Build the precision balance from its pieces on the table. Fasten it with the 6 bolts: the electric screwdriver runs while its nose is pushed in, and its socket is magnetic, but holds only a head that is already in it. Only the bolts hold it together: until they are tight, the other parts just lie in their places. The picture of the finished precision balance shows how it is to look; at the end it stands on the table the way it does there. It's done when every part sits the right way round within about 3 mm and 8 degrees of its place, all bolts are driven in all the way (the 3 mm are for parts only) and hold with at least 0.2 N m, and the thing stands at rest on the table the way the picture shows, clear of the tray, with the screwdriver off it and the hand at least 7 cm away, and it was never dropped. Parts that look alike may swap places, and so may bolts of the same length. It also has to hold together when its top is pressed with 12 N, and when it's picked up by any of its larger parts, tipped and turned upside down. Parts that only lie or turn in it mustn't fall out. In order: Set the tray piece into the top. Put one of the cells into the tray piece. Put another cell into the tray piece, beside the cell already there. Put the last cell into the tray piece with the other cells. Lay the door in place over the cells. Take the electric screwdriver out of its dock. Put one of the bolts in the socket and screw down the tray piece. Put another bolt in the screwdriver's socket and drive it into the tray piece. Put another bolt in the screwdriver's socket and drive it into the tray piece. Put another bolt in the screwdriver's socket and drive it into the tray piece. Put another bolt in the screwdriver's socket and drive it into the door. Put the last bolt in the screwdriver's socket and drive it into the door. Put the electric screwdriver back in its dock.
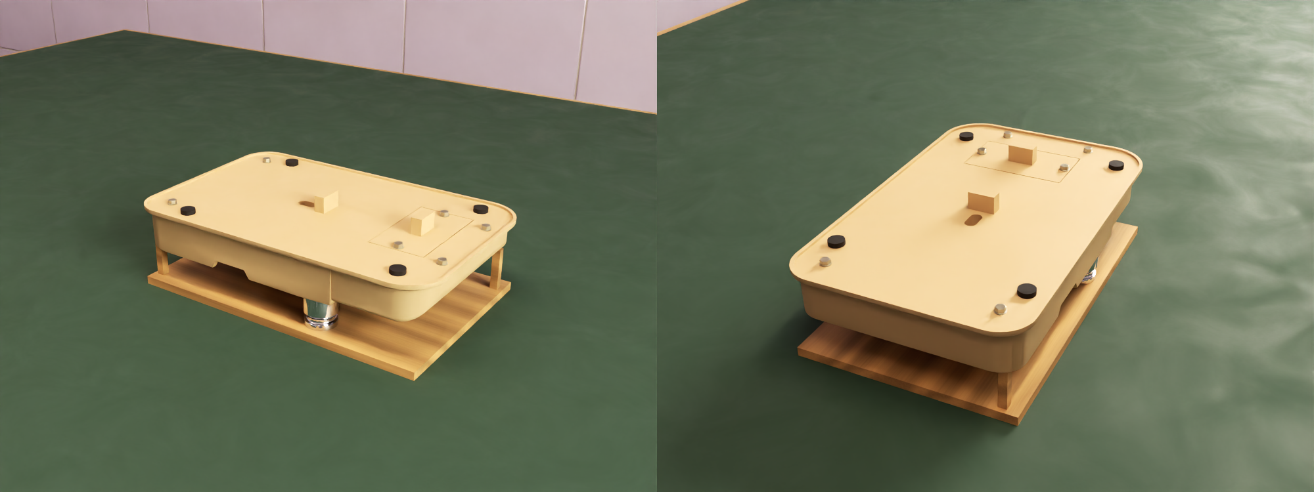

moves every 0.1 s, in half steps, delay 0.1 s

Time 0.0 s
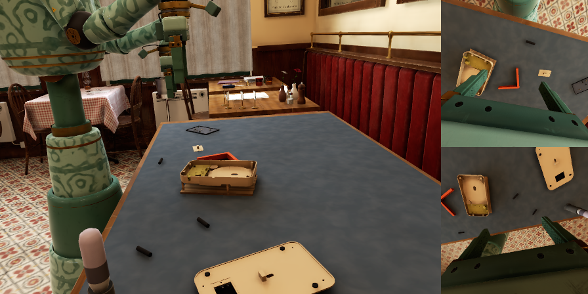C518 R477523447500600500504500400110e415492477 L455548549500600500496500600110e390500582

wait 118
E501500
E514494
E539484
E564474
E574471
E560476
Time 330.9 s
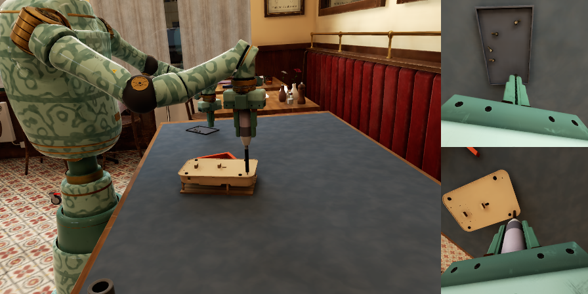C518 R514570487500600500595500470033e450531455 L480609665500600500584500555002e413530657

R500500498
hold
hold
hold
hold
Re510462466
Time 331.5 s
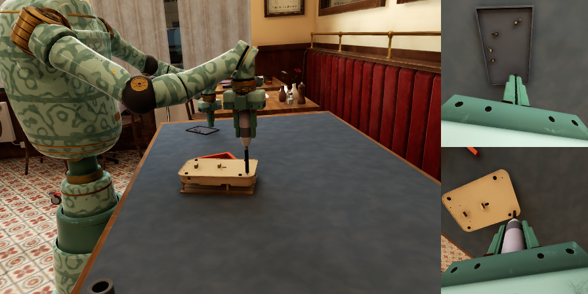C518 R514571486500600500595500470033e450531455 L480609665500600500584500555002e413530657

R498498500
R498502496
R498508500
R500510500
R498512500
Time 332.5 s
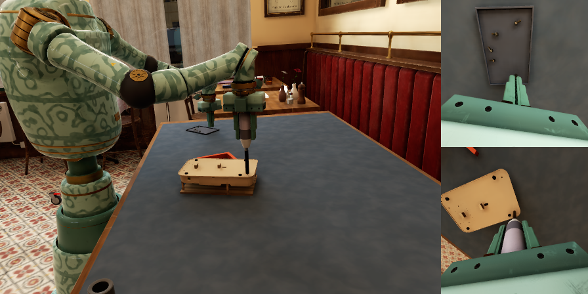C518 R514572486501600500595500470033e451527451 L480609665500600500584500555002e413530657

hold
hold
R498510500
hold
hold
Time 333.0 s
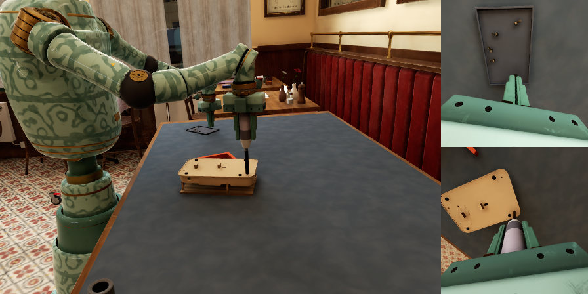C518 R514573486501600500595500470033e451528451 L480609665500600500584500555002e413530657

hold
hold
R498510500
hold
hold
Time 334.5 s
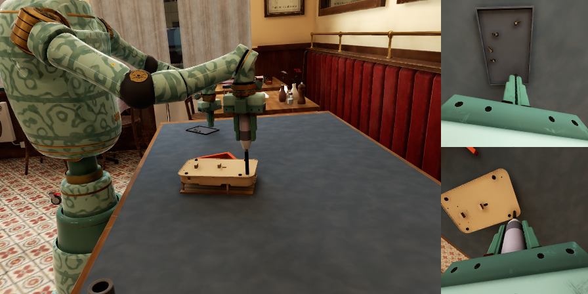C518 R514573486500600500595500470033e451528451 L480609665500600500584500555002e413530657

hold
hold
hold
hold
hold
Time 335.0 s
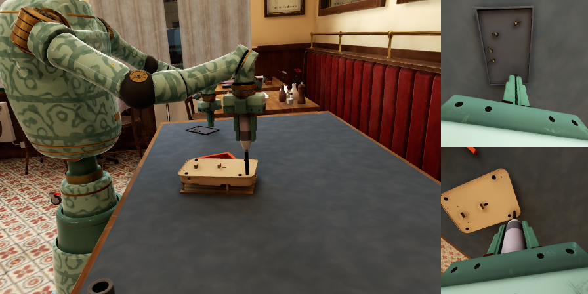C518 R514573486500600500595500470033e451528451 L480609665500600500584500555002e413530657

Re507470478
hold
hold
hold
hold
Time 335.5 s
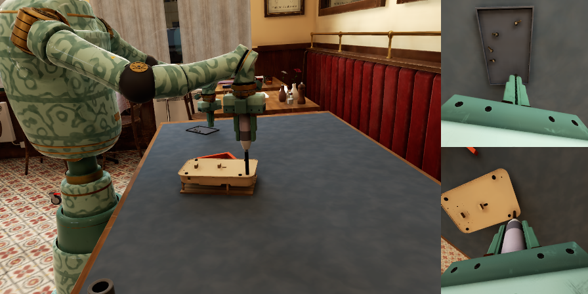C518 R514573486500600500595500470033e452524448 L480609665500600500584500555002e413530657

hold
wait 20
R500508498502500500500 L500496492498490500500
R500506496504500500500 L499488482498478500500
R500502492508500500500 L497482470496464502500
R501502488512500501500 L498482456492454502500
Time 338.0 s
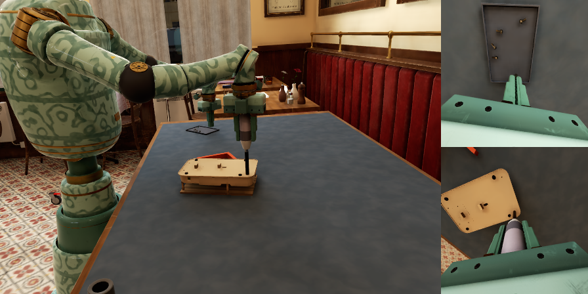C518 R514573486500600501595500470033e452524448 L480608663500600500579500561002e412529658

R501504484518500501500 L499482444486446503500
R501504478522500501500 L499478434482440505500
R499504474528502501500 L500478420480436509500
R499508472530502501500 L500482408475436511500
R499508474530500501500 L501484398471438515500
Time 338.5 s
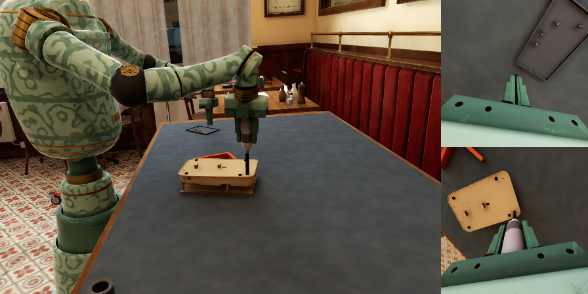C518 R514573481499598520595507471033e448525442 L480603647500599487538512592002e411528659

R501506476528500501500 L501482394469442517500
R501504480524500501500 L503482390467442518500
R499500484518500501500 L501486390467444522500
R496488492510498498500 L499486388467446524500
R490474500504496498500 L499486386467448526500
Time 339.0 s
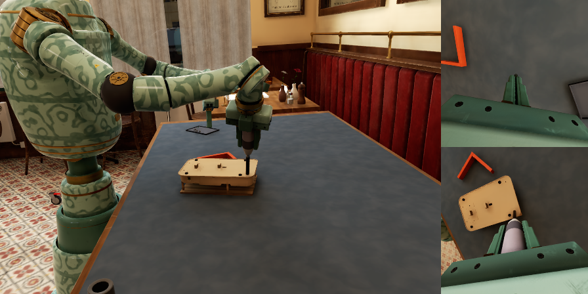C518 R515574475498591542595515473033e444527438 L481598619499592460480539590002e412531657

R483462513500492496500 L499486388469450531500
R475454529498488494500 L503486386468452533500
R464450546498482492500 L505486386468454535500
R455450564498478490500 L501488386470456539500
R448452580496478492500 L499490388472456543500
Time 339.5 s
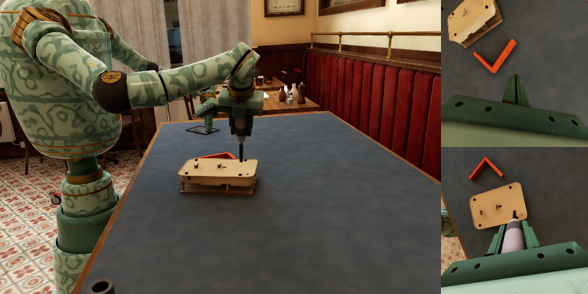C518 R509564481499591543598510482033e442526433 L481595588499575434432547556002e416537650

R446458594496480492500 L499492392474456545500
R445466598496480492500 L499494398478460545500
R443472599494478492500 L499494402482462545500
R443480597494478492500 L498492412486468539500
R447490596496480492500e522512547 L500494422491476532500
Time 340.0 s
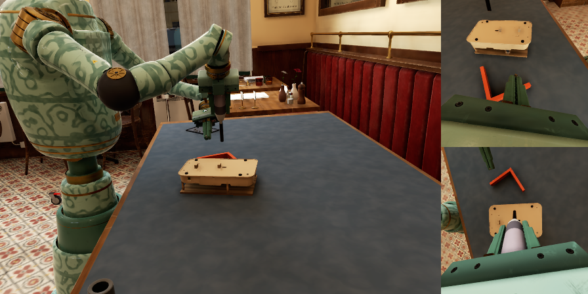C518 R495555505499593538600501502033e445525436 L481593559499559419403519515002e421544639

R454498590498482494500 L501498436495484522500
R460504580498484494500 L502500450497488514500
R469506561498488494500 L501502472500494508500
R476510545500490496500
R485510527 L498500498
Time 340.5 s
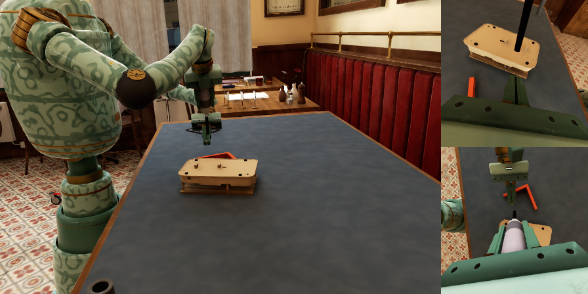C518 R483555527499594535598494517033e450527448 L482592543500554416400499500002e425547631

R493504512
hold
hold
hold
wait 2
L500498500
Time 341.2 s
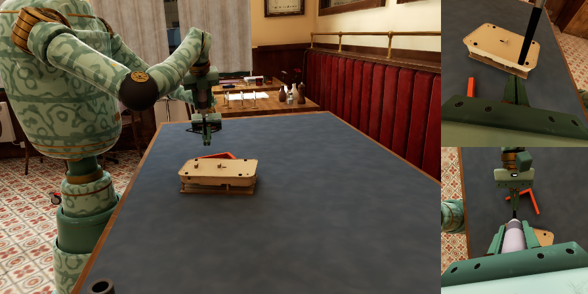C518 R482557531499594535598494520033e450529451 L481593543500555416400499500002e425547631

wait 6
R498498500
R498504502
R500512504
R500516504
R500518506
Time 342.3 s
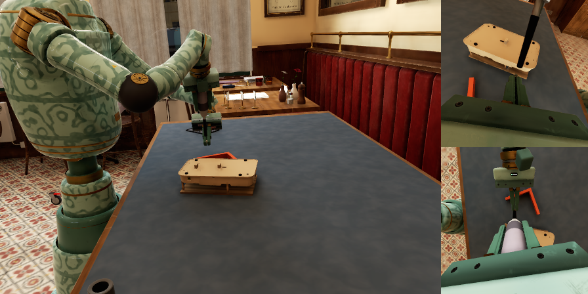C518 R482558531499594535598494520033e450530451 L482592543500555416400499500002e425547631

R500516506
R498512506
R498508504
R498506502
hold
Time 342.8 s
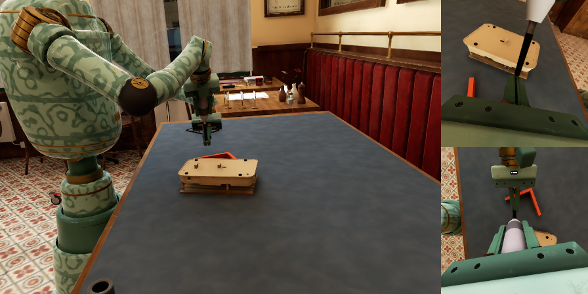C518 R482563533499594535598494520033e448532453 L482592543500555416400499500002e425547631

hold
R500498500
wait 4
R498500500
hold
hold
R498500498
R500500498
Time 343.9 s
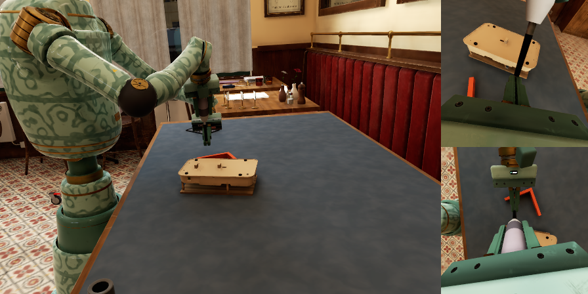C518 R482563533499594535598494520033e448533453 L482593543500555416400499500002e425547631

hold
R502500502
hold
R500498502
R498498502
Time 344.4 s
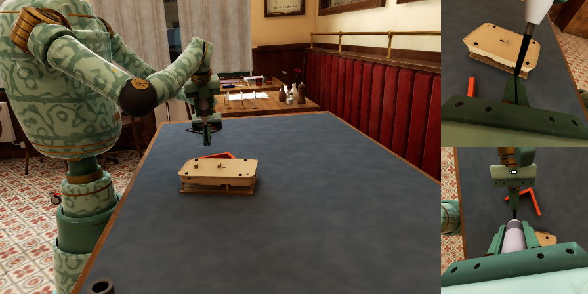C518 R482563532499594535598494520033e448533453 L482593543500555416400499500002e425547631

R496498502500514504500
R496500500499542516500
R498500500501564524500
R500500498501572528500
R500498500499572528500
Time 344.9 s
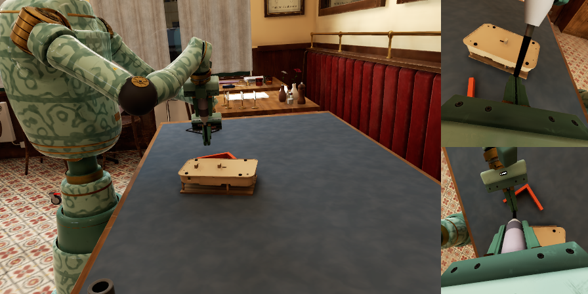C518 R482563533499594535600504491033e449531452 L481592543500555416400499500001e425547631

R500498500499574528500
R500498500499574528500
R498500500501572528500
R498498500501558524500
R498498500499530512500
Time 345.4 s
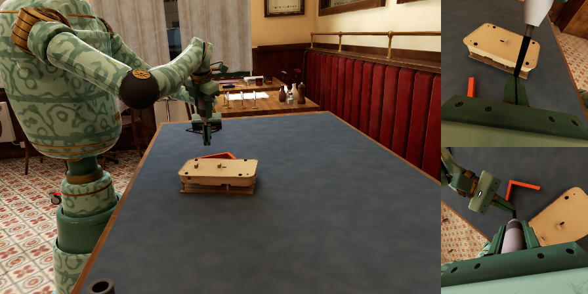C518 R482564532499594535573525436033e450528450 L482593543500555416400499500002e425547631

R498498502500508504500
hold
hold
hold
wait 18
L500498500498500500514
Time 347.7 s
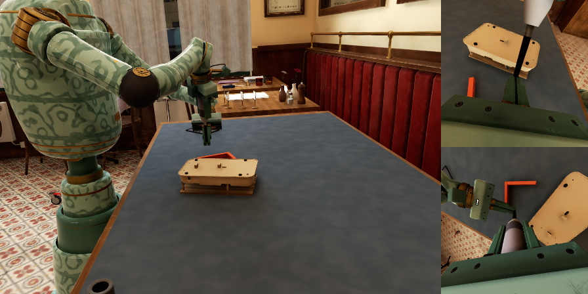C518 R482564532499594535556529422033e451527450 L481593543500555416400499500002e425547631

L500498500498500500505
L498500500500500500503
R500494500
hold
hold
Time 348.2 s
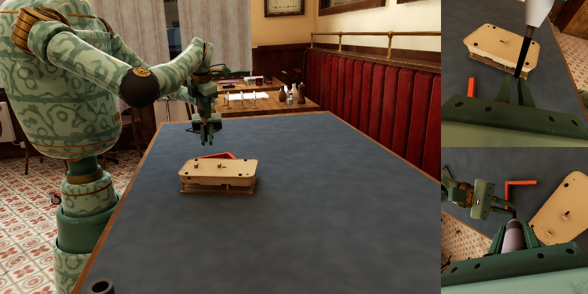C518 R482564533498594535556530423033e451527450 L482592543500554416400499500016e425547631

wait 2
L498498502
R500496498 L498496506
R498496496 L497492516500500496500
R498492496 L496486532500504492500
R494488494498494498500 L498480548501510486500
R491484488496488496500 L497476558501516478500
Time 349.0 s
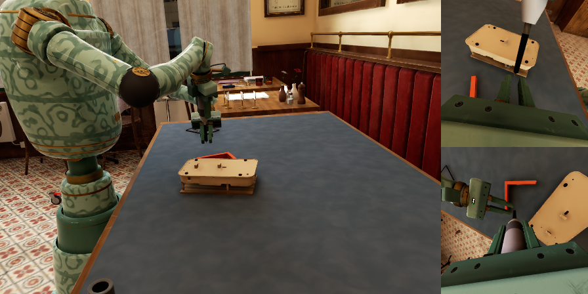C518 R482563532498594535556530423033e451526450 L481591547501554416400502501016e423546634

R485482481490480494500 L495472566504522468500
R479482475484470491500 L495466570506528458500
R471486469478460489500 L492464576506536452500
R464496462472452491500 L488468578508540448500
R460506460472450491500 L486470577513542447500
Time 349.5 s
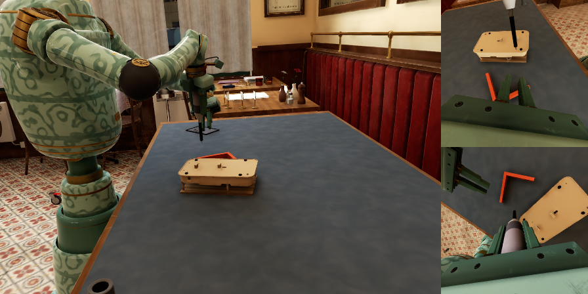C518 R479560527498596526571520433033e452521447 L480584563500557418407529520016e418540646

R460512464474454493500 L484472581515546445500
R465514470478462495500 L482474581517548447500
R475516477484470497500e498506500 L482478581516548449500
R485512485490480500500 L484482581518548451500
R492506494 L486484583520550453500
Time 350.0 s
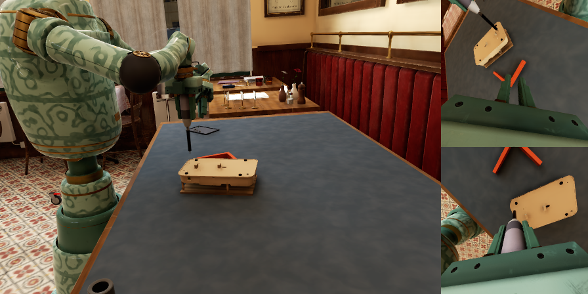C518 R469563518500600503594501466033e453518446 L476576587499569427453564561016e411532657

L486488583522552455500
L482492581522554457500
L480496579524556459500
L480498581524558463500
L482498583524558465500
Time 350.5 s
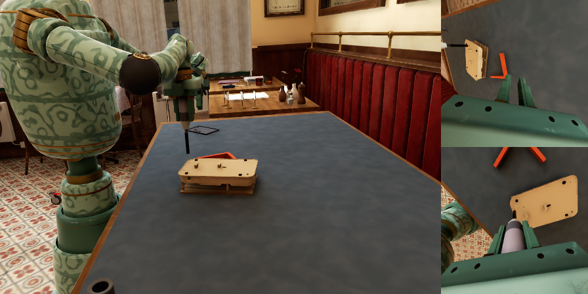C518 R468564517499600500595501470033e453519446 L472573609499582443517556581016e404524664

L482502583524560467500
L480506579523560471500
L480510575525562473500
L481512573523564475500
L479510573523566477500
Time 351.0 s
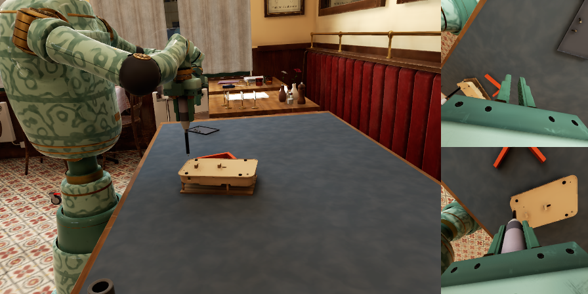C518 R468564517499600500595501470033e453519446 L467574631499593463573526564016e397518669

L479514569523564481500e478492507
L483520565521566483500
L485526563521568485500
L487528561519568489500
L487532555516570491500
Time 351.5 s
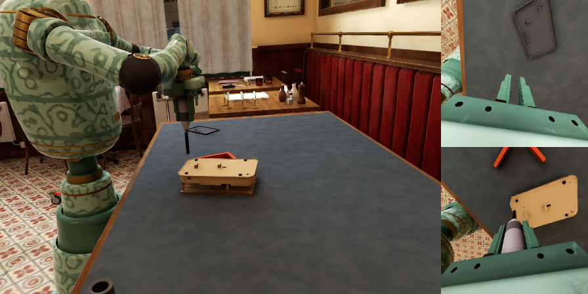C518 R468564517499600501595501470033e453519446 L462579650499599483599502510016e392516671

L488536551516570491500
L488542547514568493500
L486550549510566494500
L486558543508558496500
L488562537508548498500
